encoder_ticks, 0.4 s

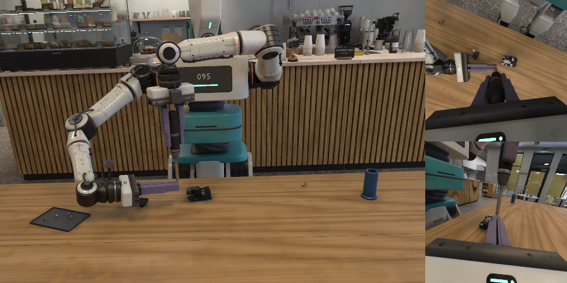R joints 56 41 -81 65 -21 83 -112, 425 -90 69, -34 94 -10, 94 34 0, 2. L joints 117 -4 -101 74 -60 86 -76, 422 -81 218, -1 0 -100, -50 86 0, 31. Torso joints 287. Base. Camera 1406 72 552, -94 -4 -33, -3 100 -4
2688,2518,1126,2786,1811,2992,770,2,3381,2008,894,2894,1367,3028,1184,31,287,0,0,2048

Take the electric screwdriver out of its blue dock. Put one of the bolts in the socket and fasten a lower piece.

2688,2518,1127,2787,1814,2993,770,0,3380,2010,891,2905,1362,3019,1190,21,287,0,0,2048
